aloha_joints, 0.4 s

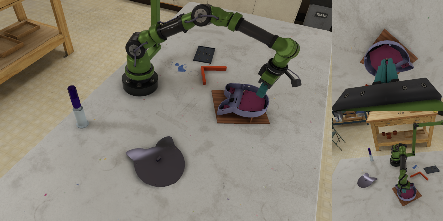R joints -14 53 -25 53 -11 105 155, 533 43 128, -15 6 -99, -24 -97 -2, 6. Camera 542 -841 811, -31 64 -70, 90 44 1
[-0.243, 0.925, -0.428, 0.918, -0.190, 1.833, 2.697, 0.06]

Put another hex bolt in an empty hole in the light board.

[-0.237, 0.981, -0.421, 0.928, -0.123, 1.735, 2.746, 0.04]
